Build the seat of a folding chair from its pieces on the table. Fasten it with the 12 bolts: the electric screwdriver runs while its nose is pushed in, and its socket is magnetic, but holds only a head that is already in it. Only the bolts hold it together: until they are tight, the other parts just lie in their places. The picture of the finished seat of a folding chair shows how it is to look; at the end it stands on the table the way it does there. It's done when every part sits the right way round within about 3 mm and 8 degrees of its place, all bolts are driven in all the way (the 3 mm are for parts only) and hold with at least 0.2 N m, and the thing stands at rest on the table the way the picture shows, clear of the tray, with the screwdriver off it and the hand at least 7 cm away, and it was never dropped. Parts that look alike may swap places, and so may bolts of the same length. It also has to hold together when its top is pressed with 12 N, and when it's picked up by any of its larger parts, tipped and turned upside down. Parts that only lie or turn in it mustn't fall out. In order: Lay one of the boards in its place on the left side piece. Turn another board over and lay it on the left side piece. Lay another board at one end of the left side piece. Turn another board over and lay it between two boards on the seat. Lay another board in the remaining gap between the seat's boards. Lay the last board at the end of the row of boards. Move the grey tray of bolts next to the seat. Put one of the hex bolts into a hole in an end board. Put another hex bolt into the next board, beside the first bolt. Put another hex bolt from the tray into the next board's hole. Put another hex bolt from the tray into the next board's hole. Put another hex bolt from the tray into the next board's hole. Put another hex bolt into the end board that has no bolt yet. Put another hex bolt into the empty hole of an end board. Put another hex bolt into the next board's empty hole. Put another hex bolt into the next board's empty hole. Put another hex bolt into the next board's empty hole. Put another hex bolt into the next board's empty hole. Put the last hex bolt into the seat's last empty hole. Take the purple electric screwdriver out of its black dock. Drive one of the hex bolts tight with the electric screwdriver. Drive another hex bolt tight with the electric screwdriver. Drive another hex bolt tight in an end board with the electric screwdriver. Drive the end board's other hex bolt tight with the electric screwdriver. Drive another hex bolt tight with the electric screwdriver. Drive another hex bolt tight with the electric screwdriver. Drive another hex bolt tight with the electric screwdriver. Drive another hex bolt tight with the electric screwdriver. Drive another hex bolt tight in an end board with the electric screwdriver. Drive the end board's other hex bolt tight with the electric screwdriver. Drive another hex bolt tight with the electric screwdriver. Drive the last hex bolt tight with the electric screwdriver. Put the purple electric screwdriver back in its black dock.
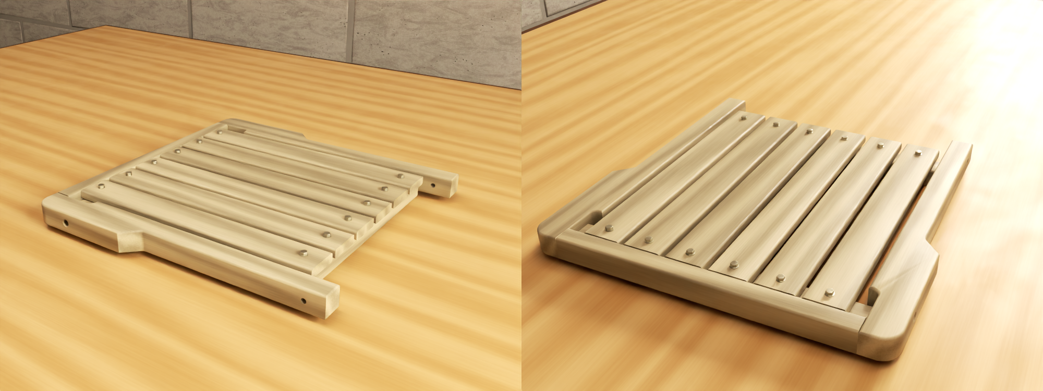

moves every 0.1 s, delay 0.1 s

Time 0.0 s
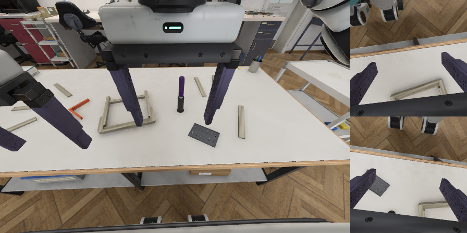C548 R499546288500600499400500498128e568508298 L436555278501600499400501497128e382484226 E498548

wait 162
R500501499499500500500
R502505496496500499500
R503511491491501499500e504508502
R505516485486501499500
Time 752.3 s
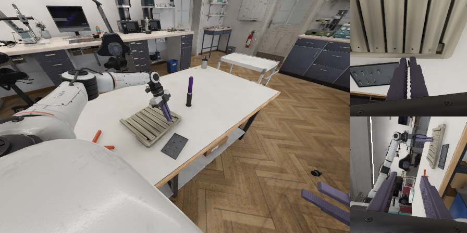C542 R590587273422500563500600499046e617557167 L492625380535591479548502588006e425545334 E538542

L499505507496500490500
L500507503498501495500
L499508501
L500506500
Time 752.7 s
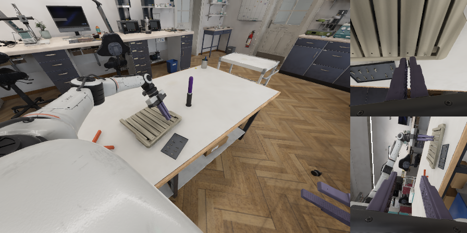C542 R589587273422500563500600499046e617557167 L491627383547584473549500587006e428550334 E538542

L500504500
hold
hold
hold
hold
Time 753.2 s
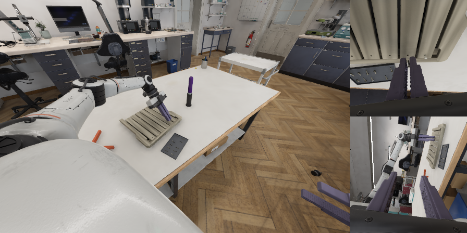C542 R589587273422500563500600499046e617557167 L491629383546585474549500587006e429551335 E538542

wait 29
L500501500
L500504500
L500507500
L500506500
L500505500e503498501
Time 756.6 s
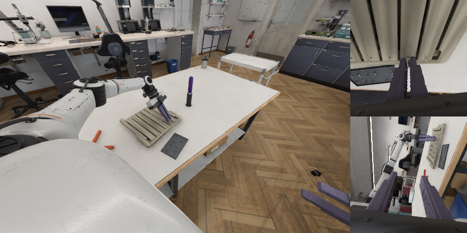C542 R589587273422500563500600499046e617557167 L491630383546585474549500587006e429552335 E538542

hold
L500501500500499500500
L500502500
hold
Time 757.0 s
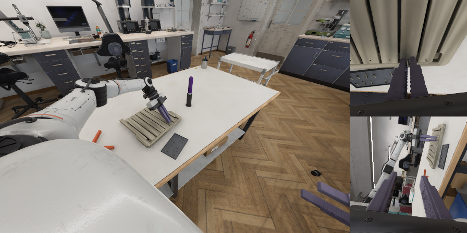C542 R589588273422500563500600499046e617557167 L491632383547585474549500587006e430552335 E538542

L500501500
L500501500
hold
L500501500
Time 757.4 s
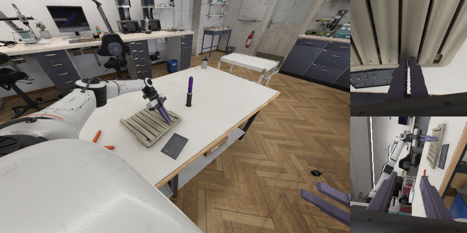C542 R589588273422500563500600499046e617557167 L491633383547585474548500588006e430552335 E538542

hold
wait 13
L500501500
L500501501500500500507
hold
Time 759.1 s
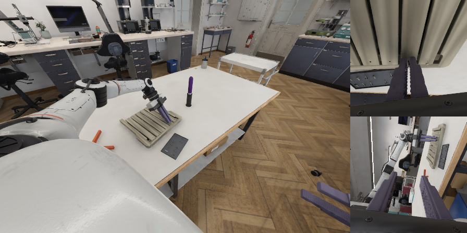C542 R589588273422500563500600499046e617557167 L491633383547585474548500588006e430552335 E538542

L500500500
hold
hold
hold
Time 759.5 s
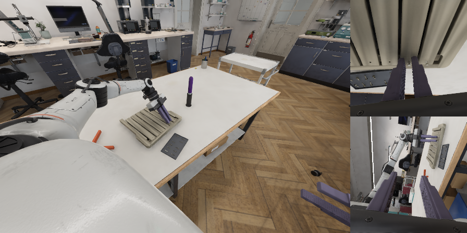C542 R589588273422500563500600499046e617557167 L491633383547585474548500588013e430552335 E538542

hold
hold
hold
hold
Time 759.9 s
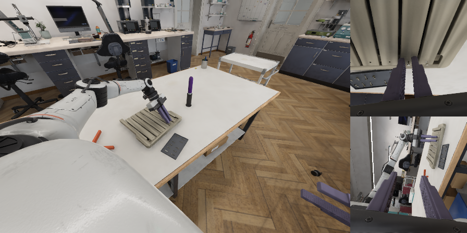C542 R589588273422500563500600499046e617557167 L491633383547585474548500588013e430552335 E538542

hold
hold
hold
hold
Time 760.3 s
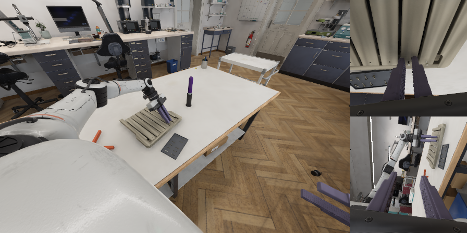C542 R589588273422500563500600499046e617557167 L491633383547585474548500588013e430552335 E538542

hold
hold
L500499500
L500492498501501502500
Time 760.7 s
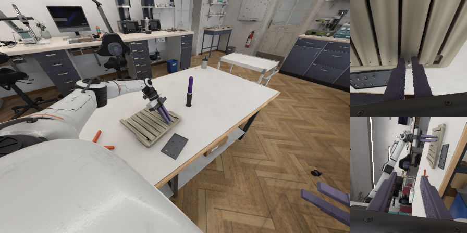C542 R589588273422500563500600499046e617557167 L491633383547585474548500588013e430552335 E538542

L501484496503501505509
L504487491507502513500
L506495486512503520500
L508501483514504524500
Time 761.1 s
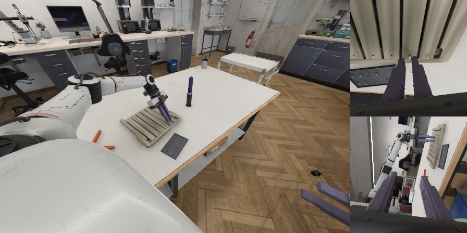C542 R590588273422500563500600499046e617557167 L491629381537590478550501587013e426547334 E538542

L507504482515504525500
L508504482515504525500
L508502483516504525500e537487508
Re500500500 L507501484517504525500
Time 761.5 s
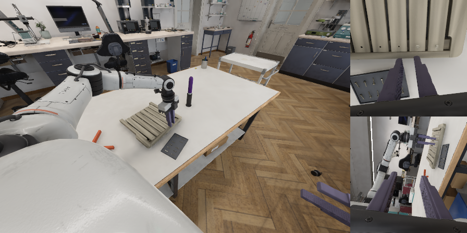C542 R589588273422500562500600499046e617557167 L495630373501600499555500584022e432541336 E538542

L507502484517504525500e552495505
L507501483517503525500
L510497484518503524500
L508500484516503523500
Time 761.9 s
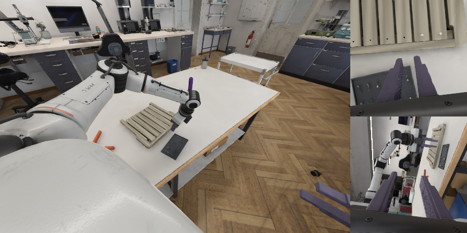C542 R589589273422500563500600499046e617558168 L499631366465590526560501580022e454539338 E538542

L508500486515504520500
L506503489511503515500e542512486
L504507492507501510500
L502509496504501505500
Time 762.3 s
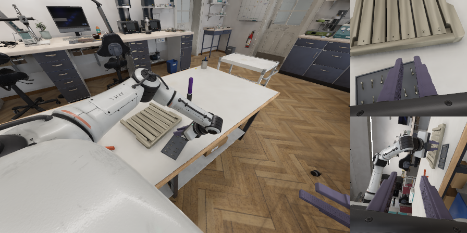C542 R589589273422500563500600499046e617558168 L502632359443568546563502577022e477545333 E538542

L500508499
L499506501
L499505501
hold
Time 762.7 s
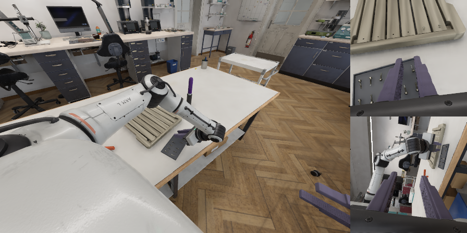C542 R589589273422500563500600499046e617558168 L503635359440563549564502577022e481548331 E538542

hold
hold
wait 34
L500500500500499500505
L500503500
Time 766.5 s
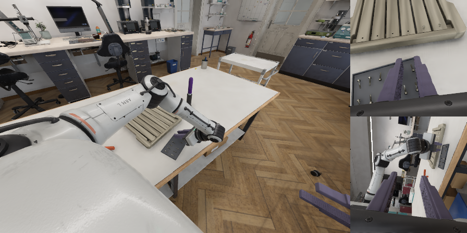C542 R589589273422500563500600499046e617558168 L502636359440564548564502577022e481549331 E538542

L500507500
L500508500
L500506500500501500505
L500504500500501500497
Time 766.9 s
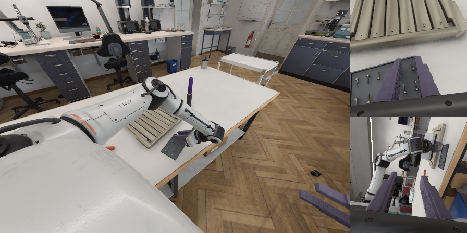C542 R589589273422500563500600499046e617558168 L502638359440564548563502578027e482550331 E538542

L500503500
hold
hold
L500500500500500500496
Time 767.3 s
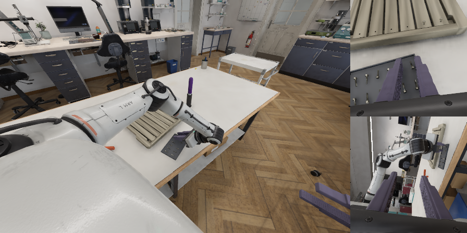C542 R589589273422500563500600499046e617558168 L502639359440564548564502577024e482551331 E538542

hold
L500500500500500500496
hold
L500500500500500500496
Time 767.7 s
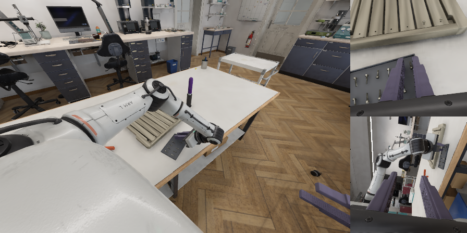C542 R589589273422500563500600499046e617558168 L502639359440564548564502577016e482551331 E538542

hold
hold
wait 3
L500500500500500500503
hold
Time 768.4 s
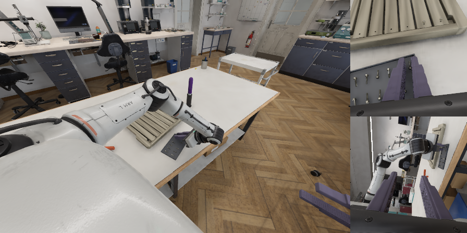C542 R589589273422500563500600499046e617558168 L502639359440564548564502577012e482551331 E538542

hold
L500500500500500500496
hold
hold
L500500500500500500496
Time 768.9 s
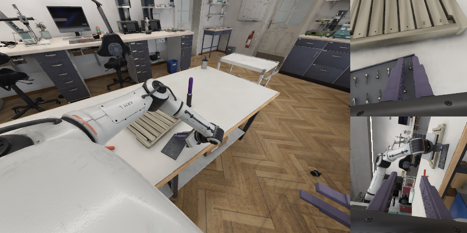C542 R589589273422500563500600499046e617558168 L502639359440564548564502577014e482551331 E538542

hold
hold
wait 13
L500502500500503500500
L500503500500506500500
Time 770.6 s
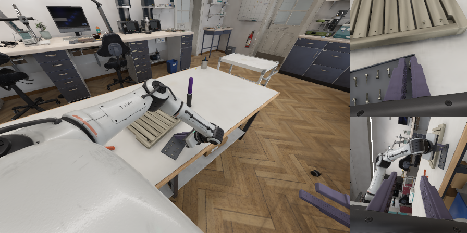C542 R589589273422500563500600499046e617558168 L503639359440564549564502577010e482551331 E538542

L500503500500505500500
L500502500500503500500
L500501500500503500500
hold
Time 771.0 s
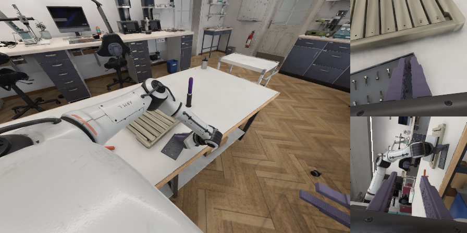C542 R589589273422500563500600499046e617558168 L502640359444563553569502572010e481551331 E538542

L500501500
L500501500499500499497
hold
L500501500500500500500
